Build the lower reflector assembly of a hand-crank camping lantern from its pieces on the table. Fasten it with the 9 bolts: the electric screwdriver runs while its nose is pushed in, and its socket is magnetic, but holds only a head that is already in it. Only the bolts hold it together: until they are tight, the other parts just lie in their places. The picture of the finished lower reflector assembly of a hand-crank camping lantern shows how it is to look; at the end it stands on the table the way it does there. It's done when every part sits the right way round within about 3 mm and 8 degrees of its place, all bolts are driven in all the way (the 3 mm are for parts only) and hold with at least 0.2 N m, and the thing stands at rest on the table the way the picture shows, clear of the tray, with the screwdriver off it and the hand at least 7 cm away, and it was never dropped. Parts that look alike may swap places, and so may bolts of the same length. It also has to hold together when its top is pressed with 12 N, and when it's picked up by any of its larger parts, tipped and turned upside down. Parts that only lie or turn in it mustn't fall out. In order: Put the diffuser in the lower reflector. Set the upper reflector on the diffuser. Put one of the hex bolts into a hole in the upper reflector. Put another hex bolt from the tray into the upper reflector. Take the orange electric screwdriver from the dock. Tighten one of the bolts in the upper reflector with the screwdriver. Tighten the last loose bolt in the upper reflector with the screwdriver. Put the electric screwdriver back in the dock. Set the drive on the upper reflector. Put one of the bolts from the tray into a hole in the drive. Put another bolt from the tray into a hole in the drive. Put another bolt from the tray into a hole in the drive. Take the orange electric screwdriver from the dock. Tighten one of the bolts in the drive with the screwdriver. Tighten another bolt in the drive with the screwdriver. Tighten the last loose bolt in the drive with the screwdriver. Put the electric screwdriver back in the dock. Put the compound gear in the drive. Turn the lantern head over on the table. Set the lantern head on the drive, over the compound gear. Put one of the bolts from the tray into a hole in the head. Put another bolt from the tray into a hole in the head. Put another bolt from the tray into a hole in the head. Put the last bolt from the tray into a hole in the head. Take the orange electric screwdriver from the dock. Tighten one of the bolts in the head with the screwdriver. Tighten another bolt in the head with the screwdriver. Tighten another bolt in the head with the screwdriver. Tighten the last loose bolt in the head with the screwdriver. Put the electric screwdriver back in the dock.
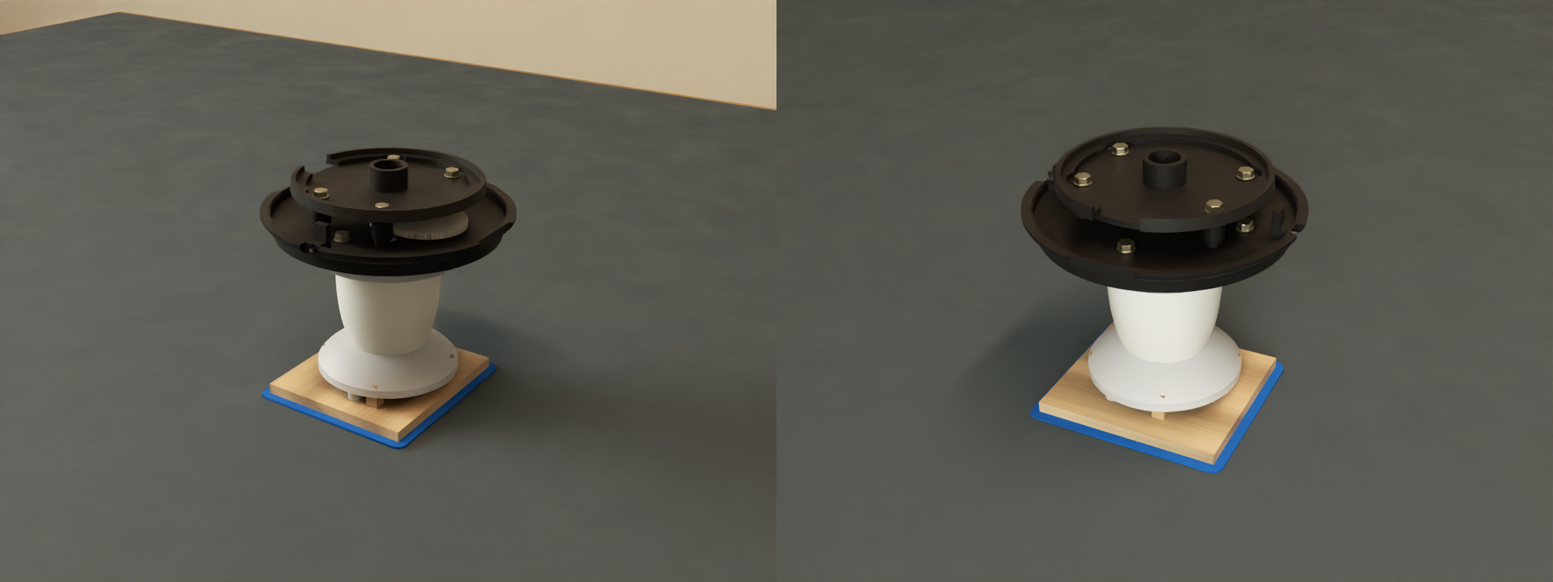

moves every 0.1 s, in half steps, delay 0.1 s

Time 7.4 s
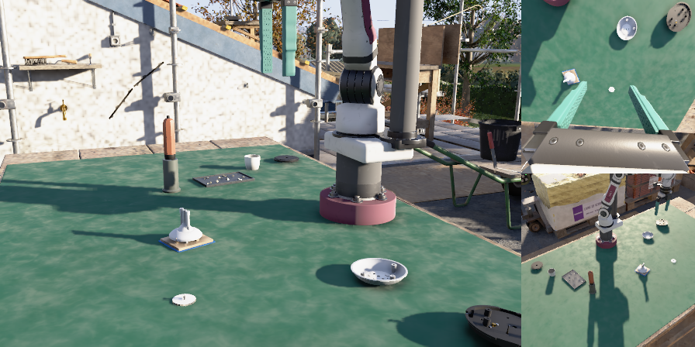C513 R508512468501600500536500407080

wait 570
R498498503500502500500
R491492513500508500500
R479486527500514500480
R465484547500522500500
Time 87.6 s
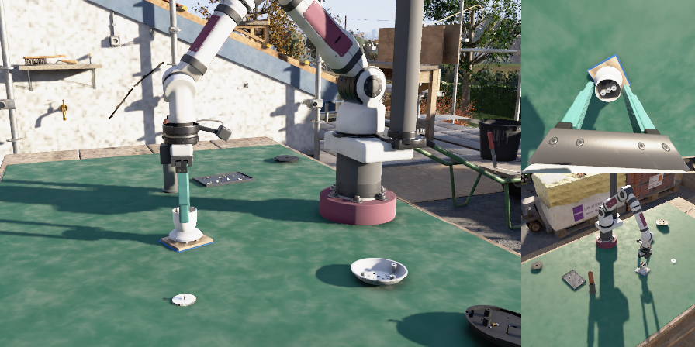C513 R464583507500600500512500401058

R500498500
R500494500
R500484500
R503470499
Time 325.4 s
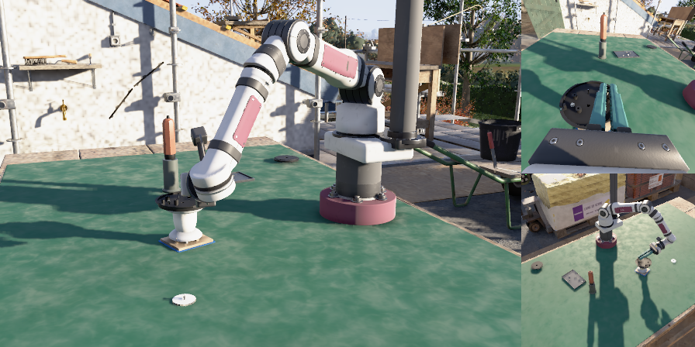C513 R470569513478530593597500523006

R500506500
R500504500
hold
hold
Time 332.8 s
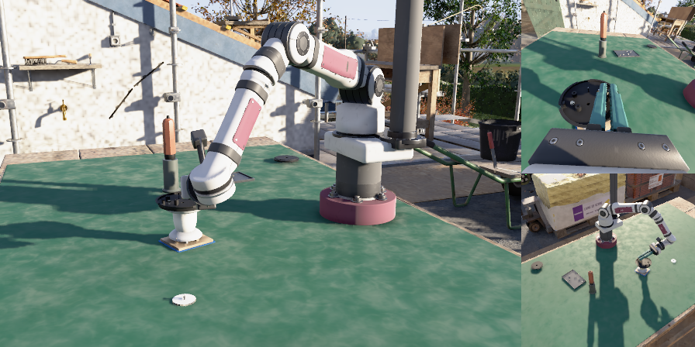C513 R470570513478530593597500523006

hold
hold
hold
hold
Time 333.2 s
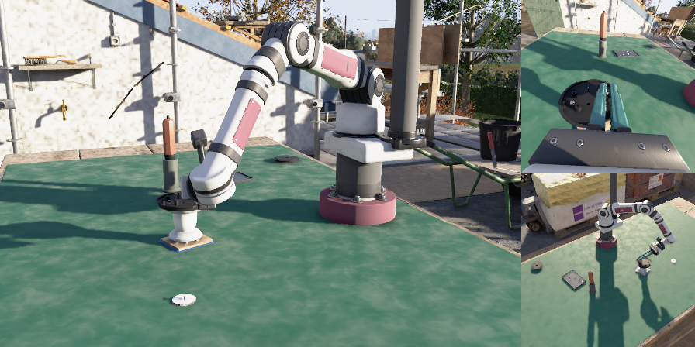C513 R470570513478530593597500523006

hold
hold
hold
hold
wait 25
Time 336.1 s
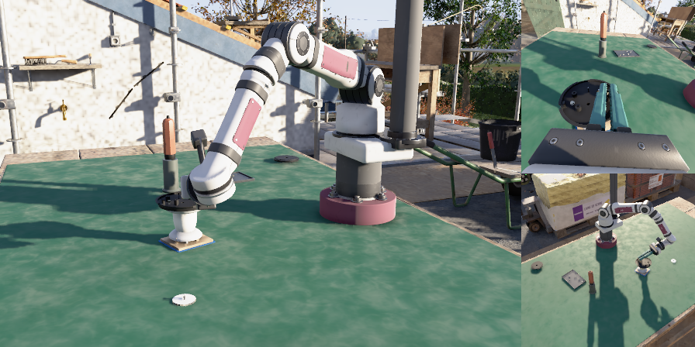C513 R470570513478530593597500523006

hold
hold
hold
hold
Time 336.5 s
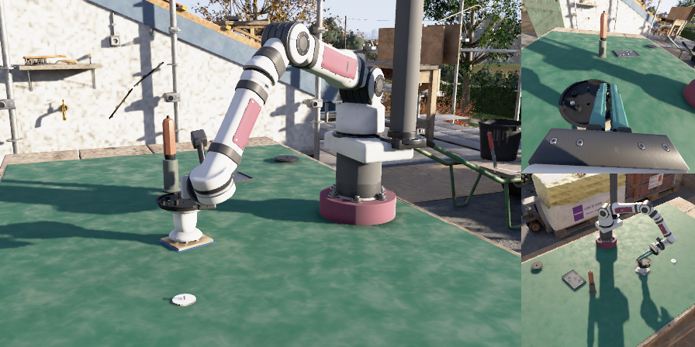C513 R470570513478530593597500523006

hold
hold
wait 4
R500500500500500500515
R500500500500500500504
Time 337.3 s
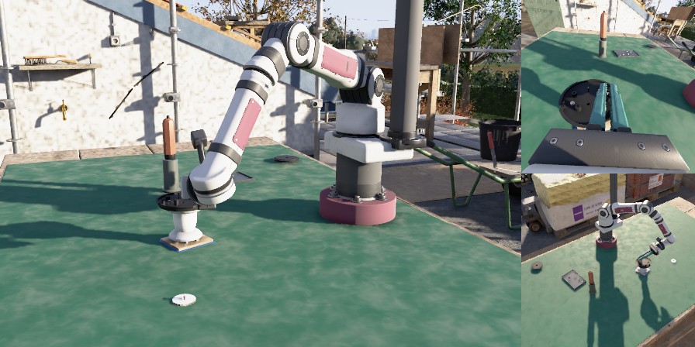C513 R470570513478530593597500523006

hold
R500498500
R501494498
R501484498
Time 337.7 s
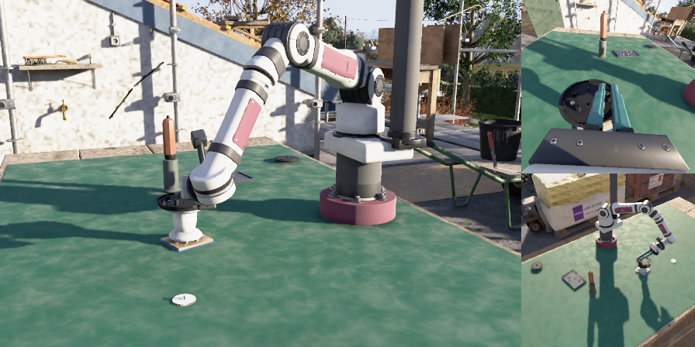C513 R470570513478530593597500523010

R501476498499500502500
R498466511492506504500
R493458527484512506504
R492462550476520510500
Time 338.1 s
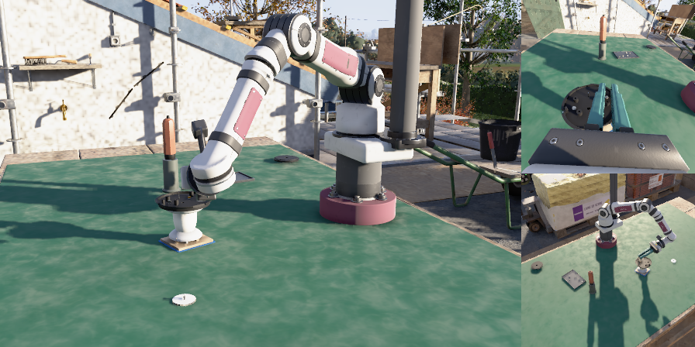C513 R469564515480534592598503520010

R490470571469530513500
R489482587464540517497
R490494595464546521500
R492502596465552522500
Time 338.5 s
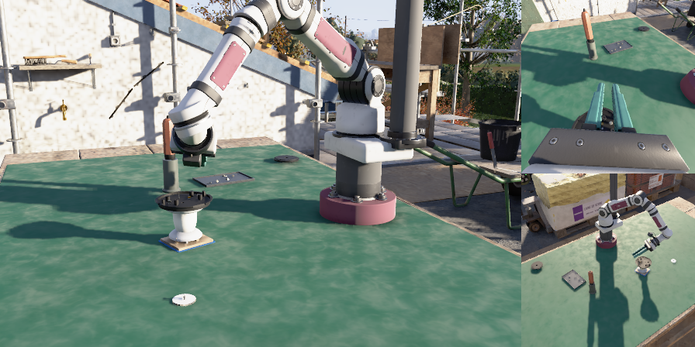C513 R467559530496553584599515495011

R495506596467554523500
R498510598469558527500
R501514600470562530500
R501516598472564530500
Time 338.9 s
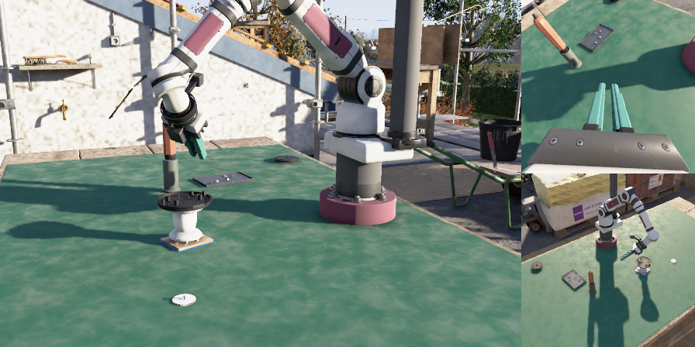C513 R467561551515573566584526452011

R502518596476566532500
R505520595480566532500
R506522594483568532500
R507522592483568532500
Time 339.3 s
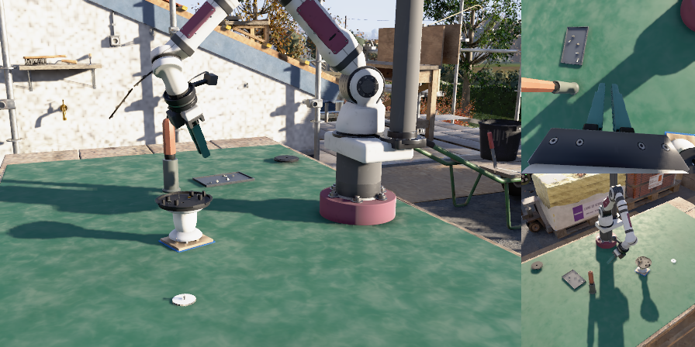C513 R467565571523588542544529415011

R510522592486570531500
R510524592488570531500
R512528591491570530500
R515534591493572532500
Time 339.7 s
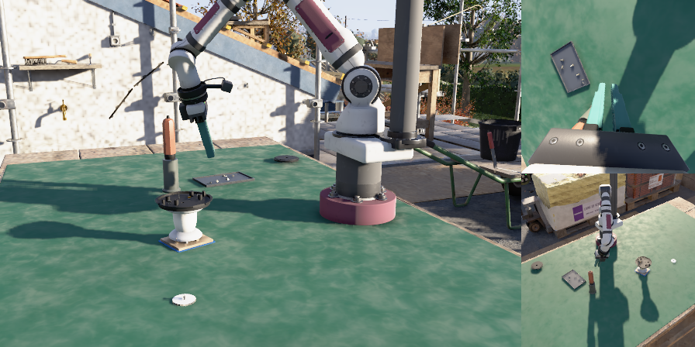C513 R469570590518596521490523403011

R518536590494572530500
R519540588495572528500
R519548586496572527500
R517554577497566522500
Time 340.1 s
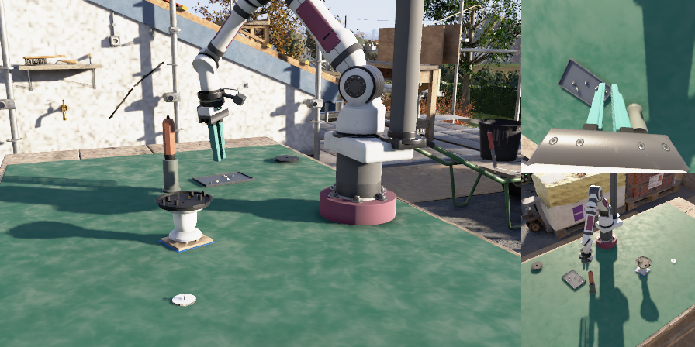C513 R473578609506599509439511422011

R517558563498558518500
R513554545496544512500
R508544527497530508500
R505530513499516504500
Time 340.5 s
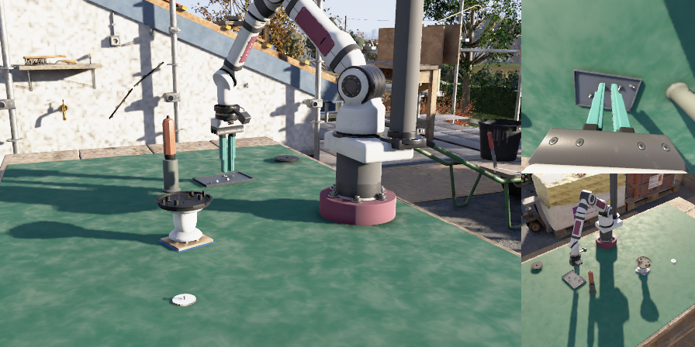C513 R476589620498600505413501450011

R502516504
hold
hold
hold
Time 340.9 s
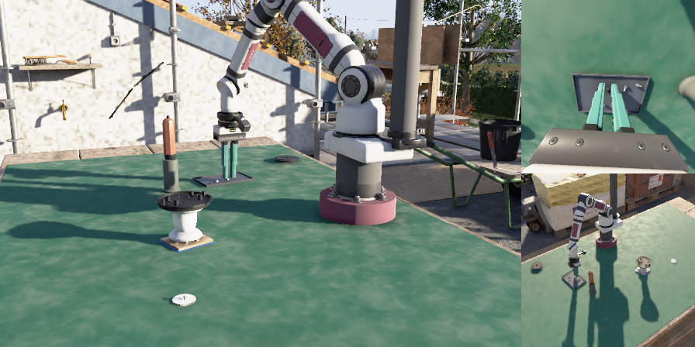C513 R476592621497600506411500454011

hold
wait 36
R500502500500498500500
R499504502500496500500
R499506502500494500500
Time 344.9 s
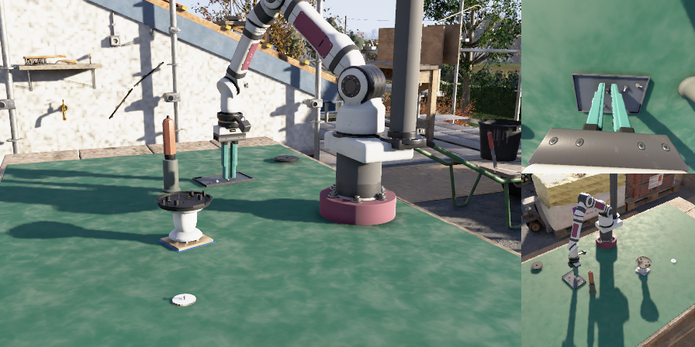C513 R476593621497600506412500453011

R500506500500494500500
R501508498
R501508498500498500500
R500506500
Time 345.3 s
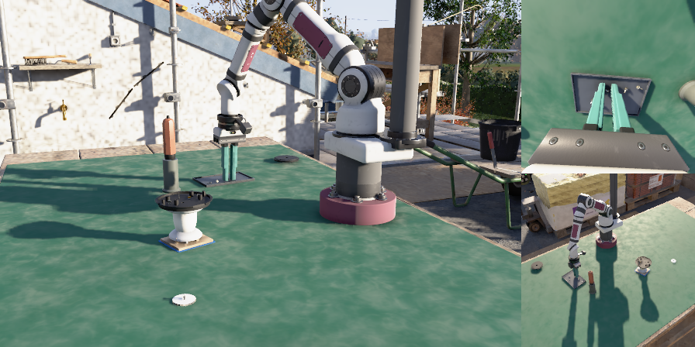C513 R476594621496600505413500450011

hold
hold
R500502500500500500489
hold
hold
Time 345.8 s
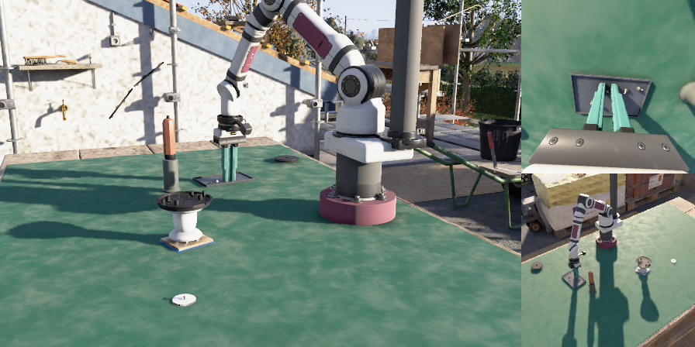C513 R477595621497600505413500450006

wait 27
R500498500
R500492500
R498480492499502502500
R498466482496504502500
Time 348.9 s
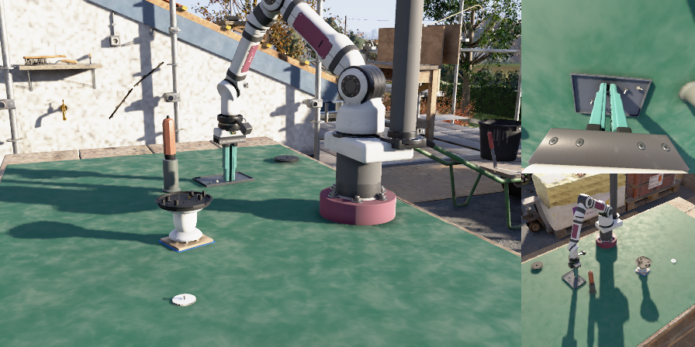C513 R476593621496600505413499450006

R496450463492506502500
R496442442486510503500
R496444422480510501500
R495450409476508500500
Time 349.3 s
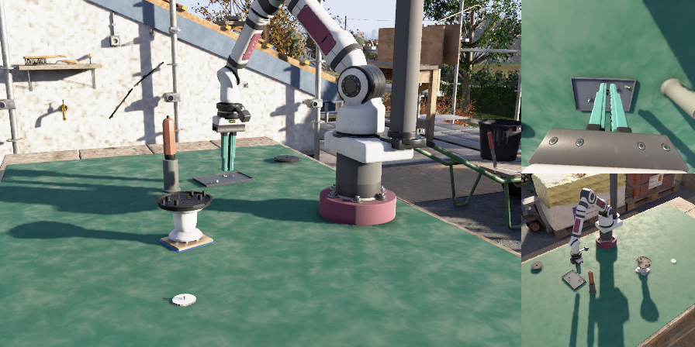C513 R476583612494600500411495455006

R493458401471506500500
R492462395468506500500
R493466391468504497500
R492470388466504496500
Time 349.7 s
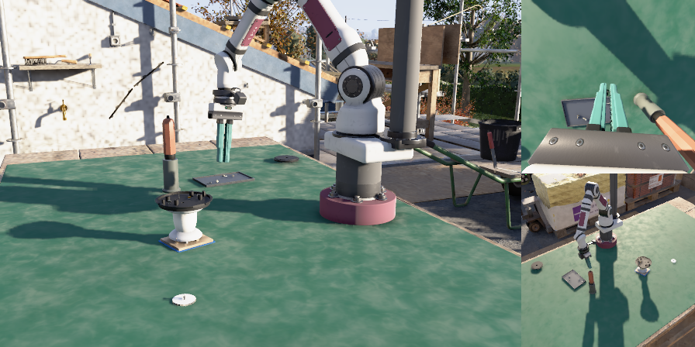C513 R474574591494598481409487461006

R494474389465502495500
R494478389465502495500
R493478386463502494500
R493478386461500493500
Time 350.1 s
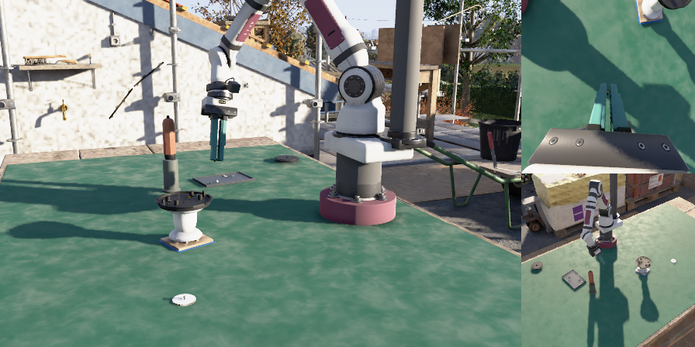C513 R473568567497591460407482467006

R496480386461500490500
R496484386460500487500
R495486385459500486500
R495486385459500486500
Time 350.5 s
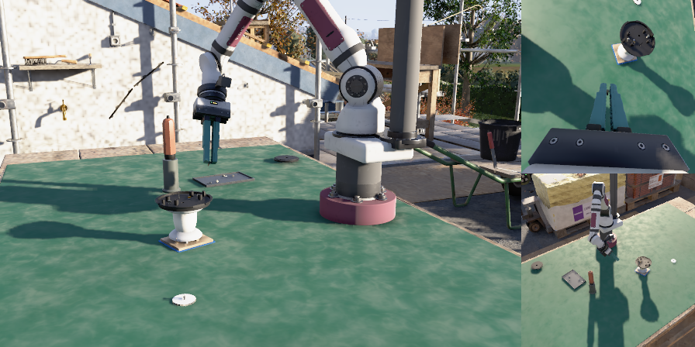C513 R471564543504577437406482472006

R496490386460500484500
R497494388459500482500
R496500390460502477500
R495508395461504476500
